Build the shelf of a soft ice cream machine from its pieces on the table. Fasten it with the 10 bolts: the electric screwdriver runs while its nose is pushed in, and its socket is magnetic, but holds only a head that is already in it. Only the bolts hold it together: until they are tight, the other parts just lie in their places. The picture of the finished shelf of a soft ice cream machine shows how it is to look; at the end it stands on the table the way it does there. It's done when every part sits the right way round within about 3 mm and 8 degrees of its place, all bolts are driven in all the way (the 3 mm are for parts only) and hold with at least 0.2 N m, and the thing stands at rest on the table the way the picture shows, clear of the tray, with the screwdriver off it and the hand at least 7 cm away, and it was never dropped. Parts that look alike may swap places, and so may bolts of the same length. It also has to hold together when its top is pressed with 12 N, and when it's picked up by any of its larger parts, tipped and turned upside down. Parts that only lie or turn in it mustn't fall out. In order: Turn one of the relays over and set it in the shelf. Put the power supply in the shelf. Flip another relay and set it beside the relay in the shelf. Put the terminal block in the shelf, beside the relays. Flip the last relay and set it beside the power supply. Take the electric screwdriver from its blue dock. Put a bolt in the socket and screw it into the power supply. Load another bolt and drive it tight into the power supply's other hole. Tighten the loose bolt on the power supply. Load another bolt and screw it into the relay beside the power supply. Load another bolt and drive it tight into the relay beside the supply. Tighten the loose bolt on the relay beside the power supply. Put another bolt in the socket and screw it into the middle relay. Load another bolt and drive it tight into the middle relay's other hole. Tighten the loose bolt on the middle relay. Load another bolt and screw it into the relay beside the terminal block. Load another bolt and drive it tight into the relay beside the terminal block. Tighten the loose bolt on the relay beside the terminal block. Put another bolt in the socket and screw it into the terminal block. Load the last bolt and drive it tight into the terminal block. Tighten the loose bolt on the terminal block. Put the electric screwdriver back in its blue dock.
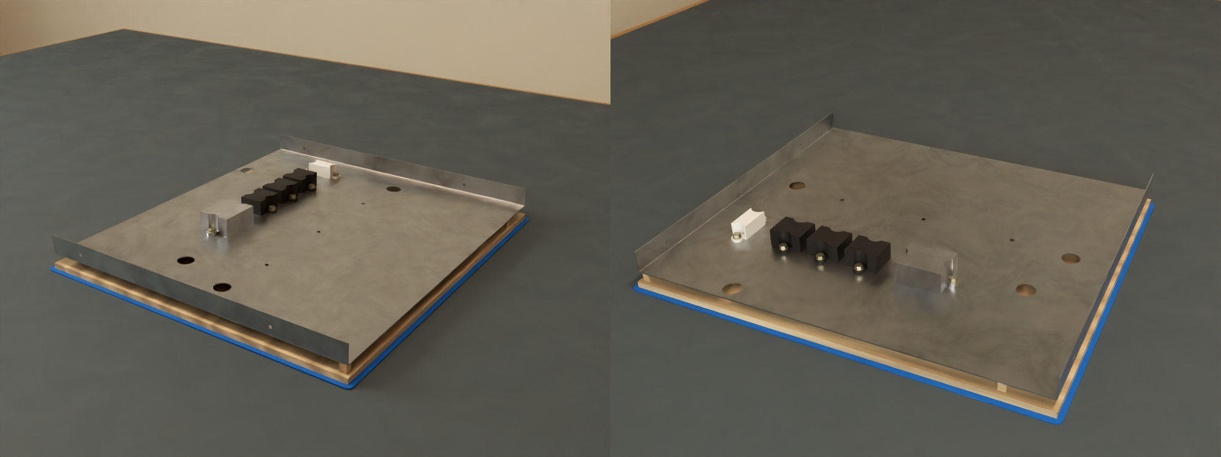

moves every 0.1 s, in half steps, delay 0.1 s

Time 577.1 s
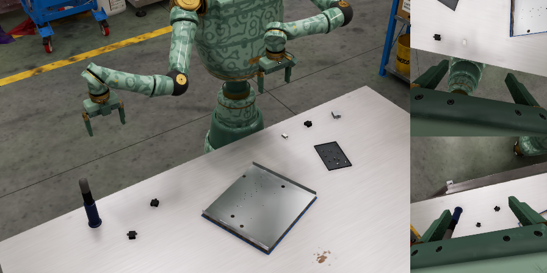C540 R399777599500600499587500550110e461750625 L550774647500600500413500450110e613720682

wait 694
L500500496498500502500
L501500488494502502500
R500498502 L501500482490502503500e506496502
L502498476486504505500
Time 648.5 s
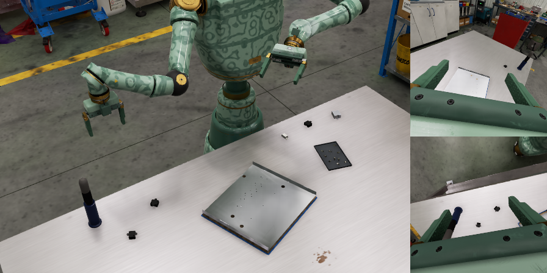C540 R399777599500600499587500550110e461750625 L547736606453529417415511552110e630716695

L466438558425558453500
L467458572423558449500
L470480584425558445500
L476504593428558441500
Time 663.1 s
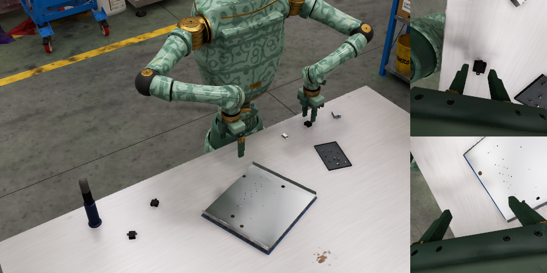C540 R508800595500600501549501413110e439740614 L592837676500600500555500416039e647762718

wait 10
L500502500
L498508500
L498516498
L498524496
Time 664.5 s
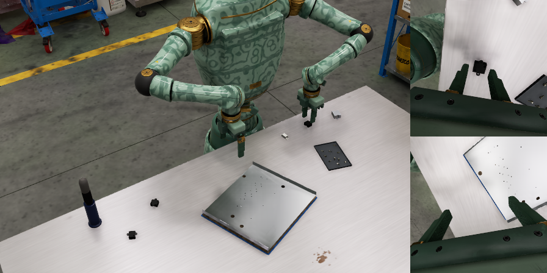C540 R508800595500600501549501413110e439740614 L592838676500600500555500416039e647762718

L498526496500498498500
L500520500
L502514502500500500500
hold
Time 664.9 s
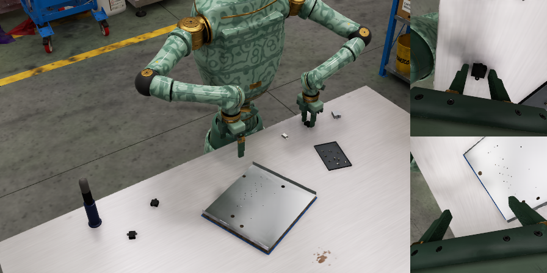C540 R508801595500600501549501413110e439740614 L592843675501600500556500417039e645765717

hold
L498500500500500500495
hold
hold
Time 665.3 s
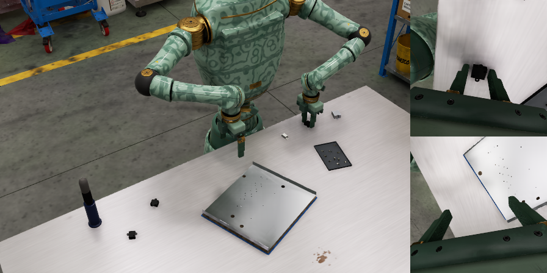C540 R508800595500600501549501413110e439740614 L592844675500600501555500417033e645765717

L500498500500500500495
hold
L500500500500500500495
hold
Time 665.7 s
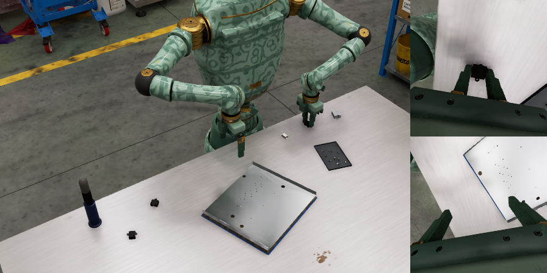C540 R508800595500600501549501413110e439740614 L592844675500600501555500417029e645765717

L500500502500500500495
hold
hold
hold
R500498502498500500500
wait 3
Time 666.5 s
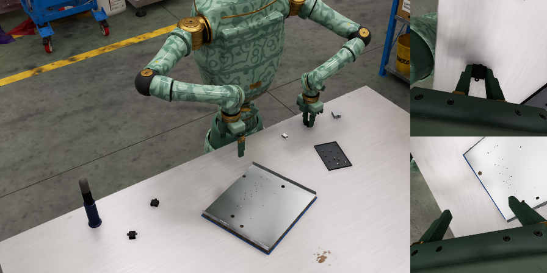C540 R508800595500600500549500413110e439740614 L592844675500600501555500417026e645765717

hold
hold
hold
R500500500
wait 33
R500498502500500500460
R506500506504500494460 L500490500
R517504511509500487460 L500476500
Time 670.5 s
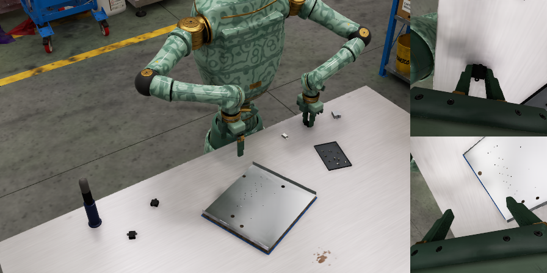C540 R508800595500600501550500413086e439740614 L592844675500600501555500417026e645765717

R537510522516500471460 L497460492495492508500
R558516534525500454500 L491446479491478519500
R573518543532500444500 L486448469486466533500
R581518547536500436500 L481462459483456545500
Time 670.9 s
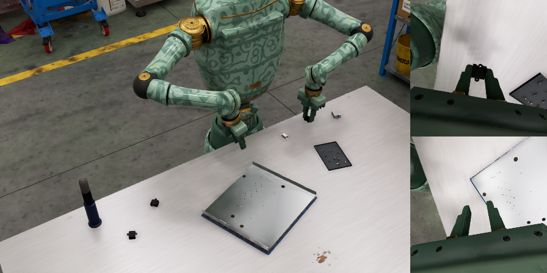C540 R518803601526595515550501413031e436745616 L590834672490599495564503423026e648763720

R583516550539500432500 L477472452484450553500
R581516547539502432500 L477474448488450557500
R579514545539502432500 L479472449492452560500
R575512543539502432500 L479472449496454562500
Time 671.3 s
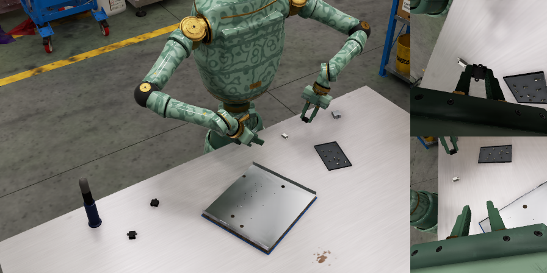C540 R536807611566565539550501413031e435757620 L585827661458588477582527450026e649767732

R575508543536502434500 L481472449500458564500
R575506545536502436500 L481472449502462566500
R573506545530502446500 L483470451506466569500
R569504543520502463500 L485470453510470569500
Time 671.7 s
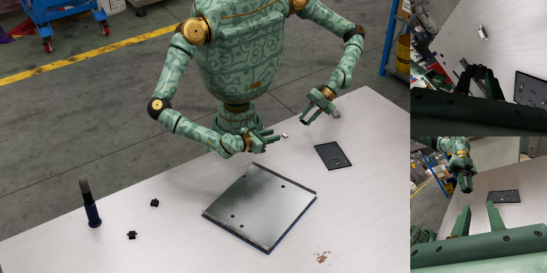C540 R552809620586516549550501413031e444777626 L581821650430561462571566475026e645775738

R558502536511502479500 L483468453511474571500
R540500527 L483466453513478573500
R523500518502500498500 L481468453515484571500
L477470450514492565500
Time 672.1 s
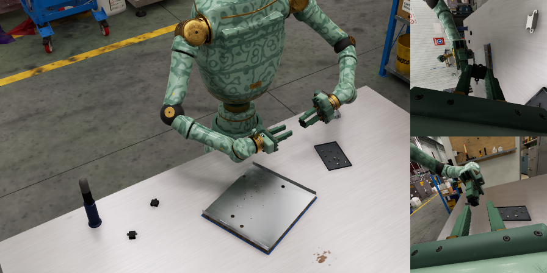C540 R564810627587500549549500413031e454788632 L578814640415523452530595493026e636786737

L475478458511496547500
L472490472506498524500
L479496487
hold
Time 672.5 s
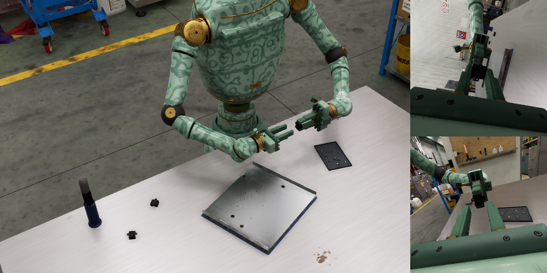C540 R564810627587500549549501413031e455789632 L572810632413501451500600500026e627794730

hold
R500500500 L500500500
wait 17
R506500504
R513500509498500498500
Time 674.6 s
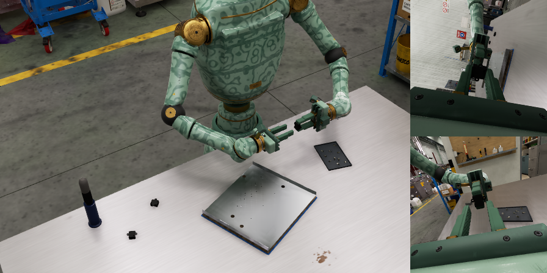C540 R564810627587500549549501413031e455789632 L572810632413501451501600500026e626794729

R519500513
R521500515500498498500
R521498513
R519500511500500498500
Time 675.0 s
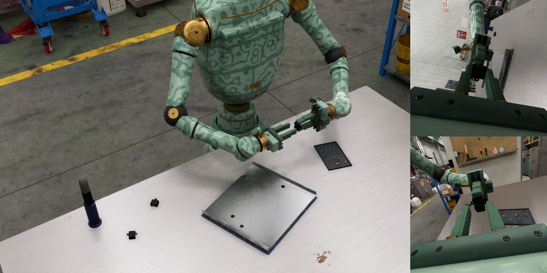C540 R568810629587499550550500413031e458790632 L572810632413501451501600500026e626794729

R517500511
R515498509
R510498507
hold
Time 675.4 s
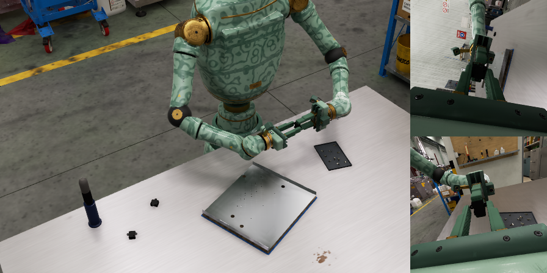C540 R572810632587498550550500413031e461792633 L572810632413501451501600500026e626794729

hold
R500498500500500500495
hold
R500500502500500500495
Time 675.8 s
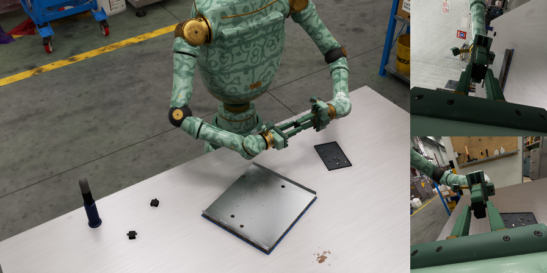C540 R572810632587498550550499413027e461792633 L572810632413501451501600500026e626794729

hold
R500498500500500500495
R500498500
R500500502500500500495
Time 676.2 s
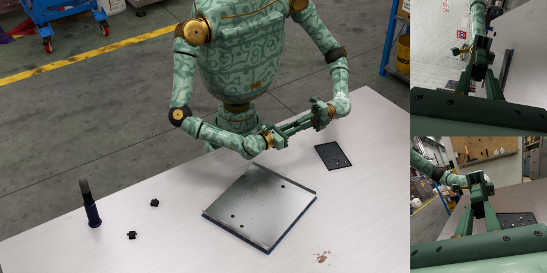C540 R572810632587498550550500413022e461792633 L571810632413501451501600500026e626794729

hold
hold
hold
hold
R498498500
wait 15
L502500500500500500515
L502500500500500500510
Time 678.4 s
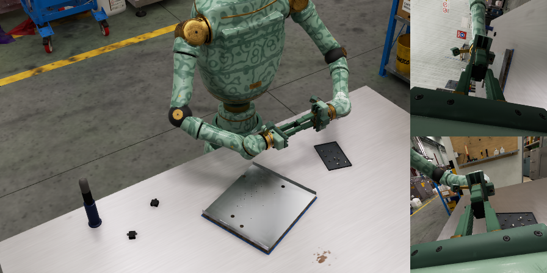C540 R572810632587498550550500413022e461792633 L571810632413501451501600500026e626794729

L500498502
L498498502
R496500500 L504500504
R486500493 L515500511
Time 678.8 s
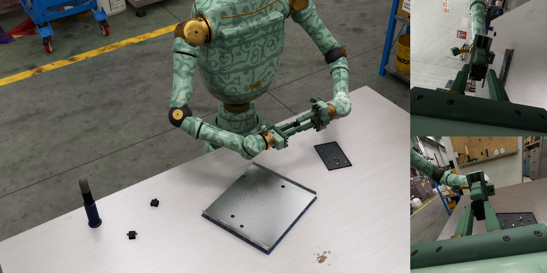C540 R572810632587498550550500413022e461792633 L572810632413501451501600500036e626794729

R473502482496500504500 L531500520500500498500
R460508471489500511500 L548498531502500494500
R452516461478498525500 L564496538509500483500
R453524449463496540500 L573494545520500465500
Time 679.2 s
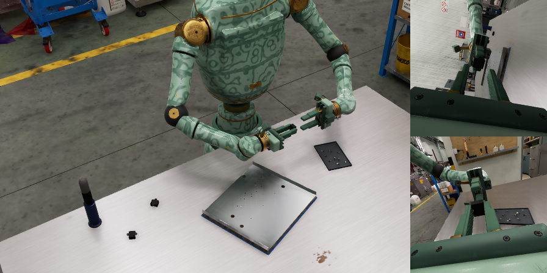C540 R567811628587504550550498413022e457789631 L578810636413503450503600501036e630792734

R454530441455496549500 L579494547527500454500
R450530437453494551500 L585494552531500448500
R448530436452492553500 L587496556534502444500
R448528436452490555500 L588498558534502440500
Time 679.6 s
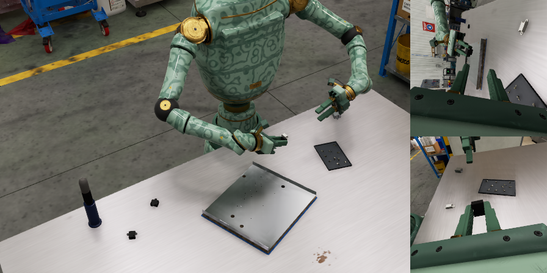C540 R556817616577546545555490417022e450773620 L596809646420539454534592519036e645774743

R446526434454490555500 L592502560534500440500
R444524434456488557500 L594504562534500442500
R442524432458486557500 L594508562534502442500
R442520430460486560500 L598510561536502440500
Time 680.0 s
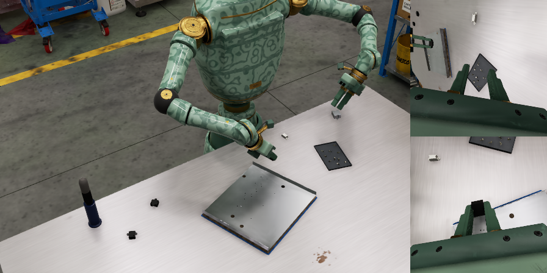C540 R544823602546585527566488426022e454759612 L616809659447579469569561539036e654756748

R446522434464486556500 L596512556534500442500
R457534449471488546500 L587512552531500448500
R470540468480492531500 L569510545527502458500
R487538487491496515500 L544506529518502469500
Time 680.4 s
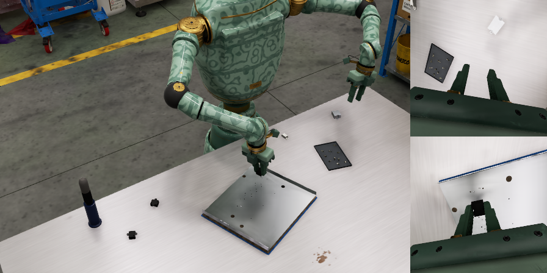C540 R533829588507600505576498435022e464751608 L637812672485598490586518549036e656748748

R498528500498498506500 L523502516511500481500
L510500505
hold
hold
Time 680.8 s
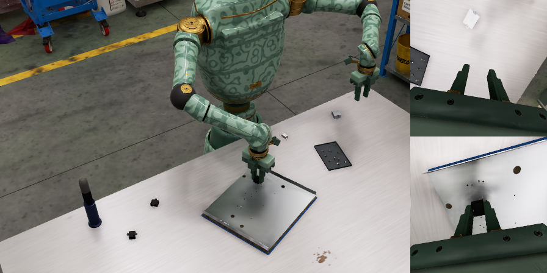C540 R531835586500600500577501436022e468752608 L644813676500600499587500549036e656747747

hold
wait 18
R500502500
R500508500
R500512498500500498500
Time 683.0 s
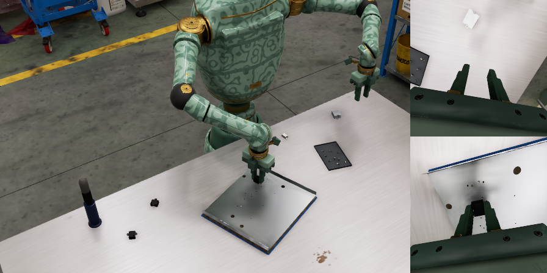C540 R531835586500600501577501437022e468752608 L644813676500600500587500549036e656747746

R502514498
R502512500
R502508500
R500506500
